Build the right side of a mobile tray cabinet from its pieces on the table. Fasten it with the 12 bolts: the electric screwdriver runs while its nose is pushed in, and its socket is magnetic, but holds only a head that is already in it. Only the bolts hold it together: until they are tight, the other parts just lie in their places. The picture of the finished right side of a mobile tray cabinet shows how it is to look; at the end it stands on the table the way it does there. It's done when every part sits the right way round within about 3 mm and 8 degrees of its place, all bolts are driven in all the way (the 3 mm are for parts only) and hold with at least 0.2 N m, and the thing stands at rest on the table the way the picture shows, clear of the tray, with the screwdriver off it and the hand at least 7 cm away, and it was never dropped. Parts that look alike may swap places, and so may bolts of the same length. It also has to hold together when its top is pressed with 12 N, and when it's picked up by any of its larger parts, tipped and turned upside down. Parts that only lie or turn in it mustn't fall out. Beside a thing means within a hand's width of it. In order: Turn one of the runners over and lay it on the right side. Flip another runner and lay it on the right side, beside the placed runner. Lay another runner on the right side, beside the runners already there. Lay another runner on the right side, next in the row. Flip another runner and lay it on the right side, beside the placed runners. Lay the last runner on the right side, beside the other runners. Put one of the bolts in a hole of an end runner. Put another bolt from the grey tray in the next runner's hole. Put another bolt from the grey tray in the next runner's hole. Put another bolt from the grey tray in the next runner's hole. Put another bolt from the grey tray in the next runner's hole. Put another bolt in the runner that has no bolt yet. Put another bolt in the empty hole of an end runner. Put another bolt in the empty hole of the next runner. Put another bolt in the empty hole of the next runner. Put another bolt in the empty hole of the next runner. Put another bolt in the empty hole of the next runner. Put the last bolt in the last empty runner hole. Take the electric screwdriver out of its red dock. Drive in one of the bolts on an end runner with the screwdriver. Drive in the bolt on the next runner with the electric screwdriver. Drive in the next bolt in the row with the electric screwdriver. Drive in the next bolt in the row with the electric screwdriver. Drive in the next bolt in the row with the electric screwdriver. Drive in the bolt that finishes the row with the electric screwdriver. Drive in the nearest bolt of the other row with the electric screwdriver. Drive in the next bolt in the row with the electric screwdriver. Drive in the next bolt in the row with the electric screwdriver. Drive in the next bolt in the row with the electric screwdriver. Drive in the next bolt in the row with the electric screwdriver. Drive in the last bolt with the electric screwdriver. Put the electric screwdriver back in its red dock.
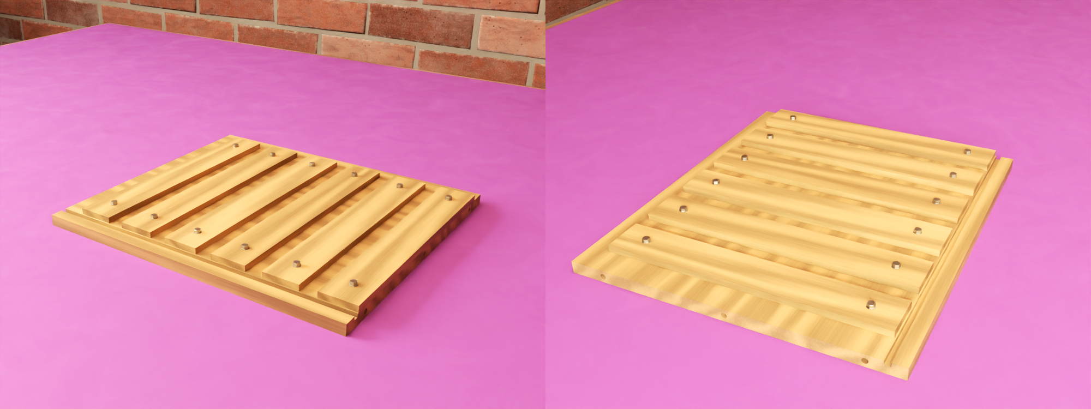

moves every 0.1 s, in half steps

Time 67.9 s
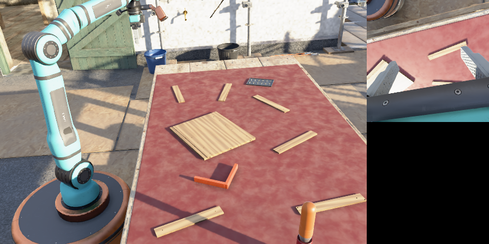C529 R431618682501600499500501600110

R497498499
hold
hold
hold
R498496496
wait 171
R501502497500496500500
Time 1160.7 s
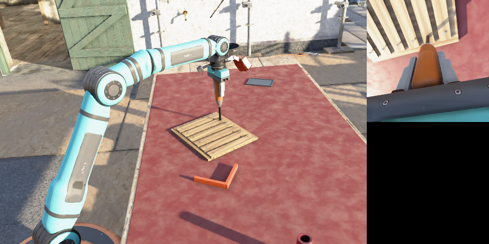C529 R526669608501600499451502587034

hold
hold
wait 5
R501508493505500502500
R504506485512500505500
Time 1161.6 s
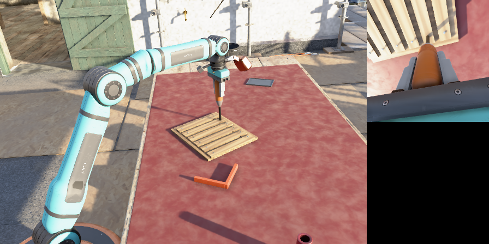C529 R526669608501600500451501587034

R511506472521500510500
R517506463530500516500
R523506455537500520500
R524508450539500521500
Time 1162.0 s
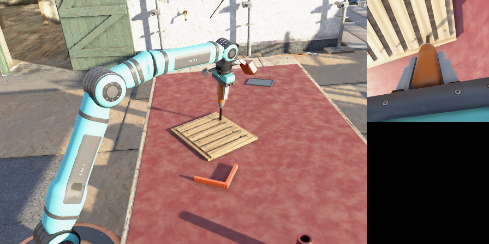C529 R529670603493599514452485586034

R522502454536500518500
R518494460528500515500
R514482471512500507500
R513472480500500500500
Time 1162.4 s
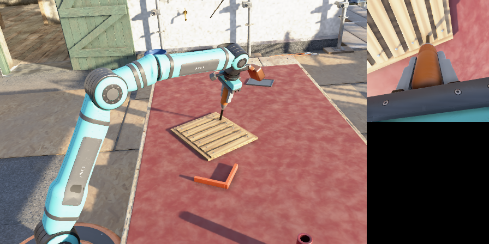C529 R533670597484594530454466582034

R511462490484500490500
R507460496474500484500
R504470504463500480500
R503482510460500477500
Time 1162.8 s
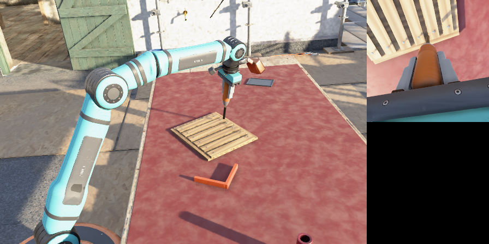C529 R534665597492598517452481586034

R503492510463500478500
R503498510470500484500
R503500505479500488500
R499498503
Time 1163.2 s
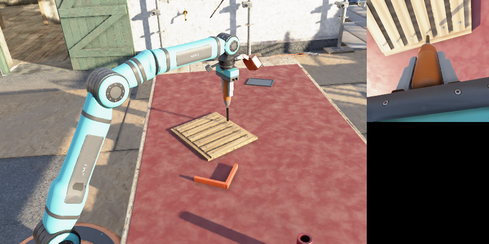C529 R535665598500600502451498587034

R498494501
hold
hold
hold
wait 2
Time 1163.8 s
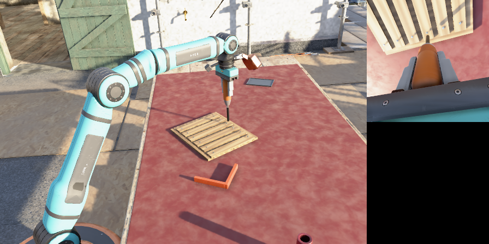C529 R535665599502600500451501587034

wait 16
R496496496
R492498493
R488500490
R486500489
R488500490
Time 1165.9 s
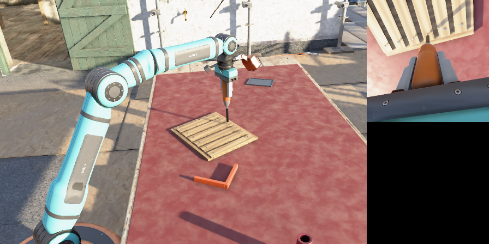C529 R534665598502600500451501587034

R492502493
R496502497
R497502499
R497502499
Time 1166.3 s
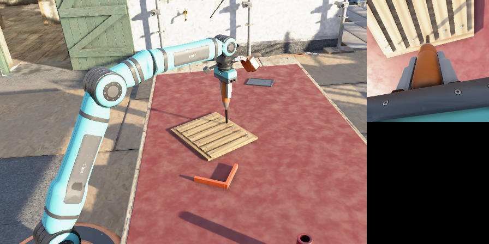C529 R533666597501600500451501587034

hold
R499502498
hold
R499502498
